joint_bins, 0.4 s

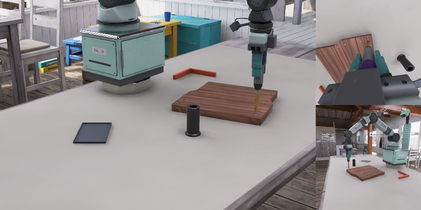R joints -1 52 3 78 -3 49 -10, 585 -3 172, 1 0 -100, 25 -97 0, 35. Camera 1287 -1266 583, -62 70 -34, 75 66 -1

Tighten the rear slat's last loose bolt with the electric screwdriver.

128 129 128 127 128 128 128 68
